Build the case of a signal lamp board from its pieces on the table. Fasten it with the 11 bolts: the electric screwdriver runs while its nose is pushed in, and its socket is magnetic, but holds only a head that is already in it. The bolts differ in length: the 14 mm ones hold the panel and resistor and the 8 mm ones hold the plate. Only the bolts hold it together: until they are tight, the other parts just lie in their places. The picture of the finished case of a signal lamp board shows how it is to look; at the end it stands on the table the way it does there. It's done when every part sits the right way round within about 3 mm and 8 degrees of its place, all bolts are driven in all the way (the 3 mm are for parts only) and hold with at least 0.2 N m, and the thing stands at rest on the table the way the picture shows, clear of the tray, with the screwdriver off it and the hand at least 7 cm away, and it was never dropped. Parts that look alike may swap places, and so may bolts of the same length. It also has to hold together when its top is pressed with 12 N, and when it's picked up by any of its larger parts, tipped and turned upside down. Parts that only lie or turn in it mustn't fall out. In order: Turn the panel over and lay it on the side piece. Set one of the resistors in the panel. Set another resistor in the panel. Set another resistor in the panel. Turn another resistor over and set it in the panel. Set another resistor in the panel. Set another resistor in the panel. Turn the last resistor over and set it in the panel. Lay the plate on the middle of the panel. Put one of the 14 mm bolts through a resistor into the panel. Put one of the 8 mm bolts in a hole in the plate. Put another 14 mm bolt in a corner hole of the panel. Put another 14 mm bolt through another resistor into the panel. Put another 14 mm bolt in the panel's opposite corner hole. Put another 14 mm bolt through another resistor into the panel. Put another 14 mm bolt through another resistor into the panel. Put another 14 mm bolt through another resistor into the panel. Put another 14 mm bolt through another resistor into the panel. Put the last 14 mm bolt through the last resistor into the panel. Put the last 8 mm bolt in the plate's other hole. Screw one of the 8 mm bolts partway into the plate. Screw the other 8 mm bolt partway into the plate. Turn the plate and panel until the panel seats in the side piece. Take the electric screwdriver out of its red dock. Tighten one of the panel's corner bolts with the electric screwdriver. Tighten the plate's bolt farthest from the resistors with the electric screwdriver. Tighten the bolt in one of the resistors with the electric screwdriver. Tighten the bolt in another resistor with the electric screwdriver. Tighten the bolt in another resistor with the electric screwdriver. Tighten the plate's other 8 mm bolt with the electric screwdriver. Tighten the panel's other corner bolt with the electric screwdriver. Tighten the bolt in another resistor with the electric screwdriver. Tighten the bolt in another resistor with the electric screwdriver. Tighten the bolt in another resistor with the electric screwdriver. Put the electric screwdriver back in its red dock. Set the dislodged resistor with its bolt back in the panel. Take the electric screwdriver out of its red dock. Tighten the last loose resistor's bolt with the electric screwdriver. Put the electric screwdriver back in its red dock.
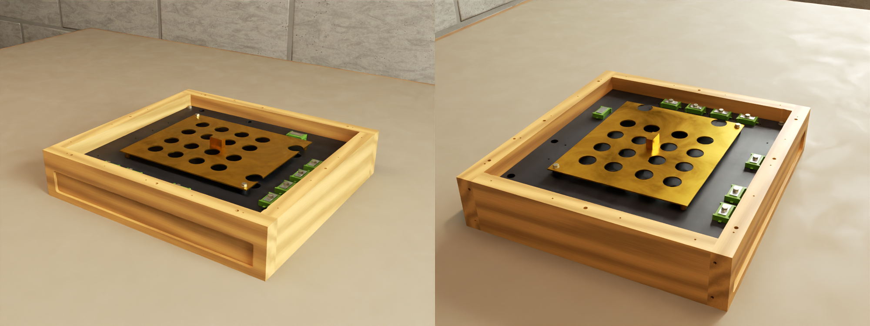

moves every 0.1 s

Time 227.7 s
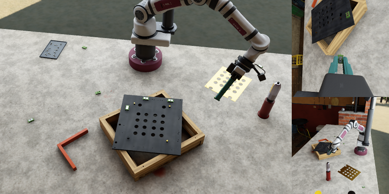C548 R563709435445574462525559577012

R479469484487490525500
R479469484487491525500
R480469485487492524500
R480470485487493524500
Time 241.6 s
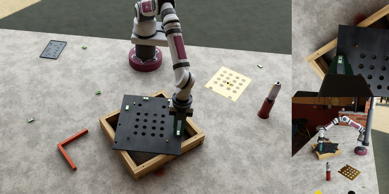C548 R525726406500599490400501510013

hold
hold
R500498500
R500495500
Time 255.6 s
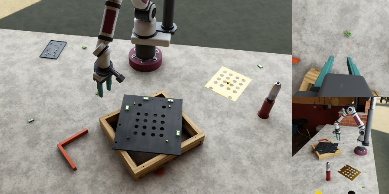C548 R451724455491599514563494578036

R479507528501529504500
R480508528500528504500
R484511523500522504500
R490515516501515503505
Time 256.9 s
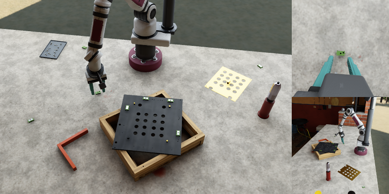C548 R440739471493598519594500535038

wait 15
R500502500
R500503501
R499504501500499499500
R499505502
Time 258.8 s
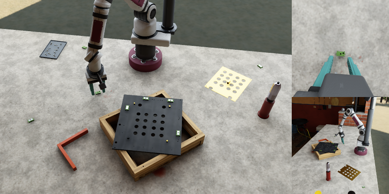C548 R440740471493598519593500536038

R500505502
R500505501
R500505501
R500504501
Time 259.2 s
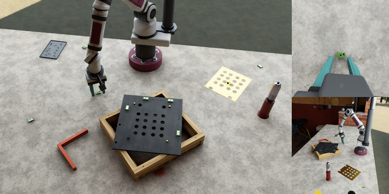C548 R440742471494598519593499536038

R500503501
R500502500
R500502500
R500503499
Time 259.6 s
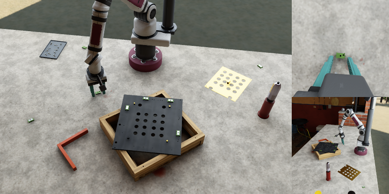C548 R440744472493598519593499536038

R500503499
R500500500
hold
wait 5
R500500500500500500462
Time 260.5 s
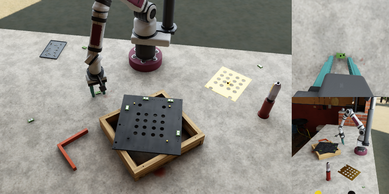C548 R440744472493598519593499536038

hold
hold
hold
hold
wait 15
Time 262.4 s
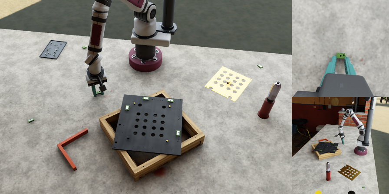C548 R440744472493598519593499536022

R500496499
R501488499
R500483500501498499500
R500481502502496495500
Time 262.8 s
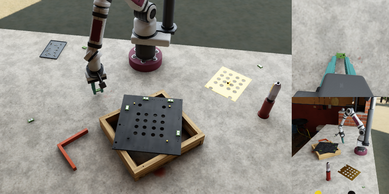C548 R440739471494598519592498538022

R500486503503494490500
R500494504503492486500
R500499504501490483500
R500500504499490481500
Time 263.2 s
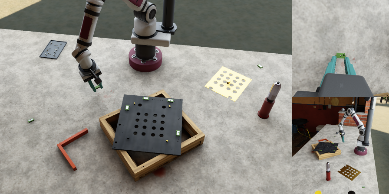C548 R440736473513597522584477549022

R500500504496492480500
R501500503493493479500
R501499502489493479500
R501498502486494479500
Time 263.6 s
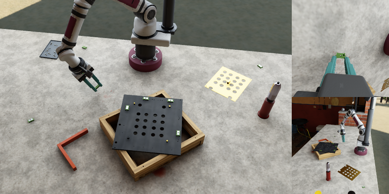C548 R440735474540591513569461561022

R502498501483495479500
R502499501480497480500
R501498500477499481500
R500497499475500482500
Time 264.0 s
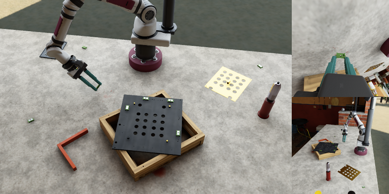C548 R441734474565575489555464575022

R499496498472502484500
R499495499470505486500
R498496499469508487500
R497498498471509490500
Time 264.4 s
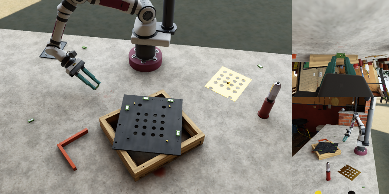C548 R440732473575552459556484582022

R497502498476509493500
R498509499485506496500
R500514500493503499500
R501514500498501500500
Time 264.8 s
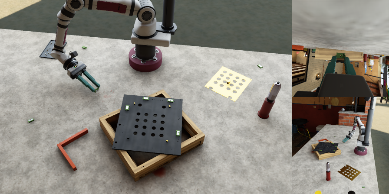C548 R439736473573533441563500578022

R501510500
hold
hold
hold
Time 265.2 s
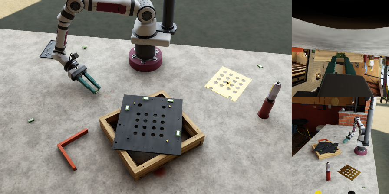C548 R439738473573534441563500578022

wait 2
R500501500
R500502500
R500503500
R499503500
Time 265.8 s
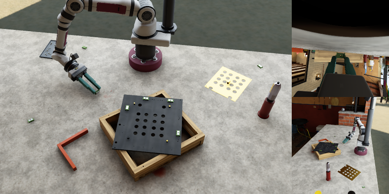C548 R439739473573533441563500578022

R499503500
R500503500
R500503500
R500503500
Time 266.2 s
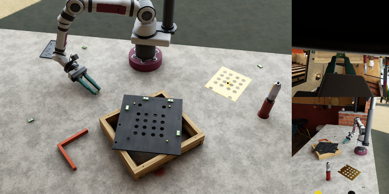C548 R439740473574533441563500578022

R500500500
hold
hold
hold
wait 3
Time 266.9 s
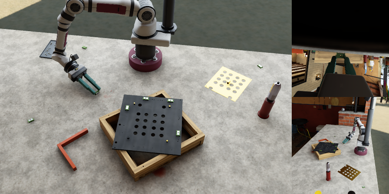C548 R439740473573534441563500578022

R500500500500500500516
hold
hold
hold
R500499500
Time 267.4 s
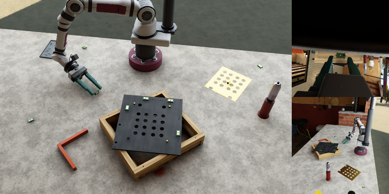C548 R439740473573534441563500578038

R500494501
R500490501
R500488500
R500489500
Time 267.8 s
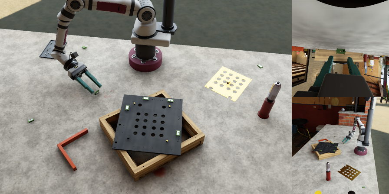C548 R439736473573534441563500578038

R500493500
hold
hold
hold
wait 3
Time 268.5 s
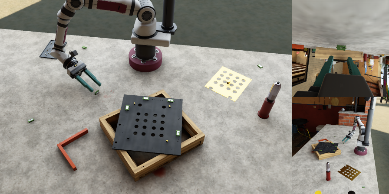C548 R439735473573534441563500578038

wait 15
R500498500
R501492500502499501500
R502488501507495504500
R503493502518489510500
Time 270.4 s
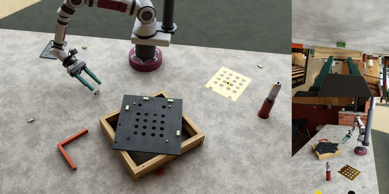C548 R439732473574538445560498580038

R503501504527484515500
R502506504530484519500
R500506504529486521500
R500505503527489523500
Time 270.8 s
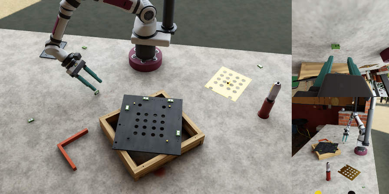C548 R441733475567572484545477586038

R499504502524491524500
R498503501520494524500
R498502501516496524500
R498501500512497525500
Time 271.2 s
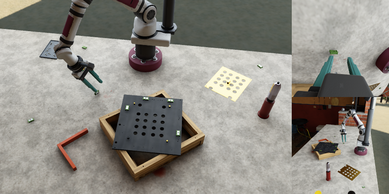C548 R440735476538591515547467582038

R498501499508498524500
R499501497504499522500
R499500496501500521500
R499500496497502519500
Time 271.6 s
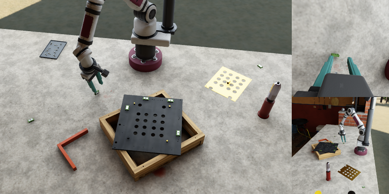C548 R440736475505597523554478581038

R500500496494504517500
R501502496493504513500
R501504495493504509500
R501508497495503505500
